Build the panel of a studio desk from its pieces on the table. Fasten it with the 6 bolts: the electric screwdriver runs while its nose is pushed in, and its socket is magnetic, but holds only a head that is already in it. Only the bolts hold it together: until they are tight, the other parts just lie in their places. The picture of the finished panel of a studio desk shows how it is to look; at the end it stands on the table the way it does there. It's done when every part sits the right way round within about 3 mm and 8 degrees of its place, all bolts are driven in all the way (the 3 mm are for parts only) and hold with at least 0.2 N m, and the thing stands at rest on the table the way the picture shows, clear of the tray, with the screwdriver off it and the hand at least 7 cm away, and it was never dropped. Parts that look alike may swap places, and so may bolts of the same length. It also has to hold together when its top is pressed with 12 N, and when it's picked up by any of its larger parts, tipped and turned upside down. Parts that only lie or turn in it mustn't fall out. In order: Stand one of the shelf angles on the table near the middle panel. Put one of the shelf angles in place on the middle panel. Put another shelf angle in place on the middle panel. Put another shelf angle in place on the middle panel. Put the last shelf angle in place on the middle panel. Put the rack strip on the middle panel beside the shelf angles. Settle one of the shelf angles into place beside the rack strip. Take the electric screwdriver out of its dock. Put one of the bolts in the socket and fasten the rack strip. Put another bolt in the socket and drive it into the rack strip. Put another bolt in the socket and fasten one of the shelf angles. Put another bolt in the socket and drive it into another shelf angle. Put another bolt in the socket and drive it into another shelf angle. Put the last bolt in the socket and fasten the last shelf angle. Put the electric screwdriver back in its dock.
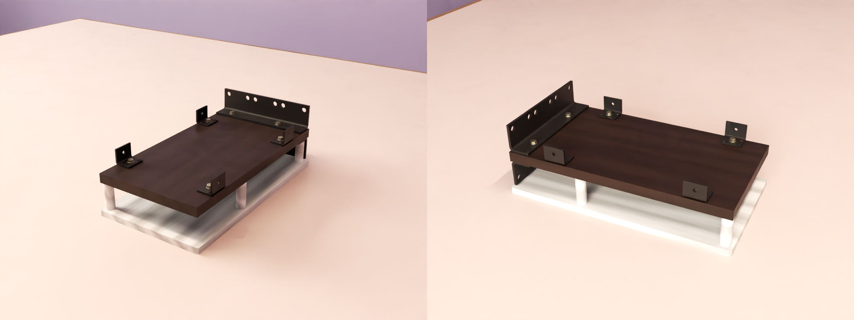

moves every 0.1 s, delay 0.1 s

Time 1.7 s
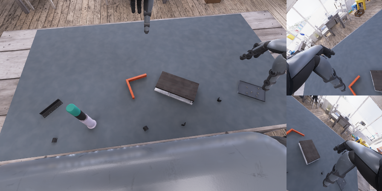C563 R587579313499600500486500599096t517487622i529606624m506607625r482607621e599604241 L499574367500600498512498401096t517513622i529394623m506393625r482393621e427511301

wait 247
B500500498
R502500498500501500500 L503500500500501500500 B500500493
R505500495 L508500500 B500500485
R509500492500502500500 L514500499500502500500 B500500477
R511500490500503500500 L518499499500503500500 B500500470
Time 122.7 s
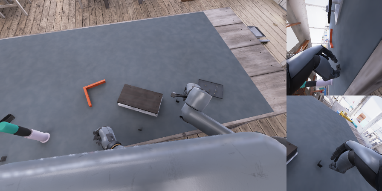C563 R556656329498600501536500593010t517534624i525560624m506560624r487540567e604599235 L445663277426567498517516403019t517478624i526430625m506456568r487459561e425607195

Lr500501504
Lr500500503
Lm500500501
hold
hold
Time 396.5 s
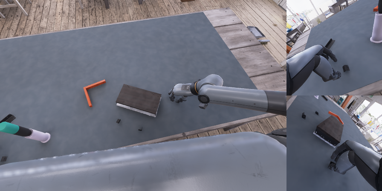C563 R546664327499600499407499537016t517531624i525563624m506563624r487540567e620566270 L327659253518598500528495404021t517480624i526428625m506456575r487460567e401589191

R499498495t500503500i500499500m500499500
R500492498t500504499
R502486503t501510497i500497499m500497499r500500498
R505483509t502515495i499493498m500494497r500500497
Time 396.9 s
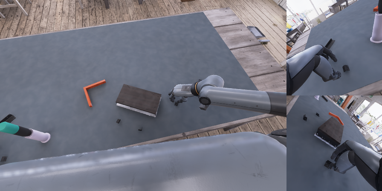C563 R546661327499600499407499537010t517535623i525562624m506562624r487540567e621563269 L327659254518598500528495404021t517480624i526428625m506456575r487460567e401589191

R508484513t502516495i499492498m500493497r500500497
R507490510t501511496m500494498r500500497
R503496504t500505498r500500497
Rt499487504i500503501m500504503r500500503
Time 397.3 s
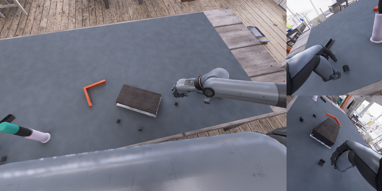C563 R549656330499600499407499537000t518547620i524557623m506555621r487540562e622559271 L327659253518598500528495404021t517480624i526428625m506456575r487460567e401589191

Rm500505503
hold
hold
hold
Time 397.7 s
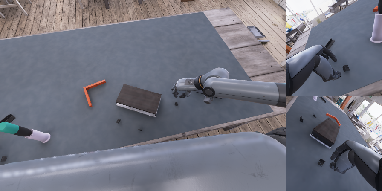C563 R549656330499600499407499537010t517534624i525560624m506560624r487540566e622559271 L327659253518598500528495404021t517480624i526428625m506456575r487460567e401589191

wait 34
R499501498
R495505490
R492509484501500500500
R492510485
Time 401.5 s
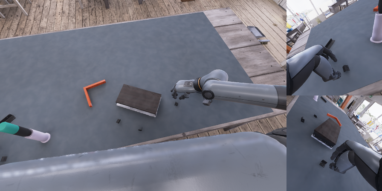C563 R547659327499600499407499537010t517534624i525560624m506560624r487540566e622561269 L327659253518598500528495404021t517480624i526428625m506456575r487460567e401589191

R494509490
R497506495
hold
hold
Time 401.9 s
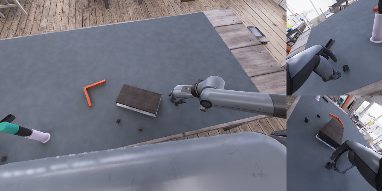C563 R545661324499600499407499537010t517534624i525560624m506560624r487540566e622563267 L327659253518598500528495404021t517480624i526428625m506456575r487460567e401589191

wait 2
R500501500
R500502500
R500504500
R500505500
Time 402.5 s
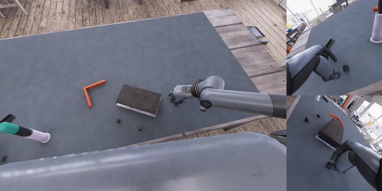C563 R545661324499600499407499537010t517534624i525560624m506560624r487540566e622564268 L327659253518598500528495404021t517480624i526428625m506456575r487460567e401589191

R500505499
R500505499
R500505500
R500505500
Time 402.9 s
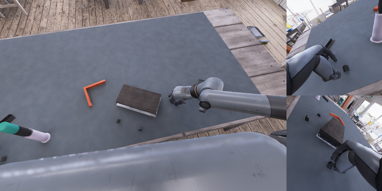C563 R545664324499600499407499537010t517534624i525560624m506560624r487540566e621566268 L327659254518598500528495404021t517480624i526428625m506456575r487460567e401589191

R500504500
R500503500
R500502500
R500502500
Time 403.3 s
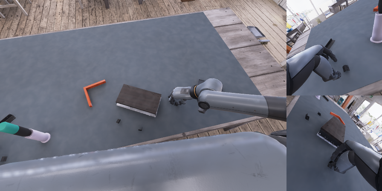C563 R545666324499600499407499537010t517534624i525560624m506560624r487540566e621567268 L327659253518598500528495404021t517480624i526428625m506456575r487460567e401589191

R500502500
R500502500
R500500500
hold
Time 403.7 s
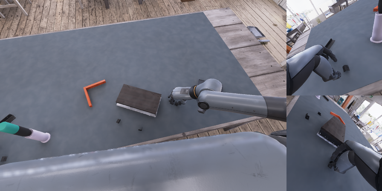C563 R545666324499600499407499537010t517533624i525560624m506560624r487540566e621567268 L327659254518598500528495404021t517480624i526428625m506456575r487460567e401589192

hold
hold
hold
hold
Rt500505500i500497500m500496500
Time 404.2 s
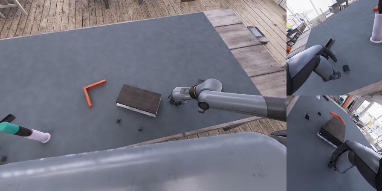C563 R545666324499600499407499537010t517533624i525560624m506560624r487540566e621567268 L327659254518598500528495404021t517480624i526428625m506456575r487460567e401589191

Rt500506500i500496500m500495500
Rt500506500m500495500
Rt500506500i500496500m500495500
Rt500501499i500496500m500496500
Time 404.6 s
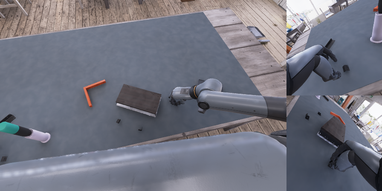C563 R545666324499600499407499537001t517538624i524556624m506555625r487540566e621567268 L327659254518598500528495404021t517480624i526428625m506456575r487460567e401589191

Rt500500499i500496500m500499500
Rt500507498i500499499m500498498
Rt501513496i500498498m500496497r500500498
Rt502519494i500495498m500493497r500500497
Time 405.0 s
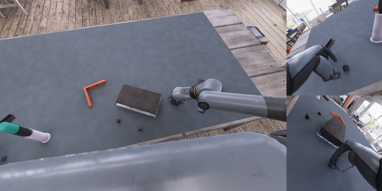C563 R545666324499600499407499537000t517540624i524555624m506554624r487540566e621567268 L327659254518598500528495404021t517480624i526428625m506456575r487460567e401589191

Ri499493497m500492496
Rr500500497
Rt502515495i499492497r500500497
hold
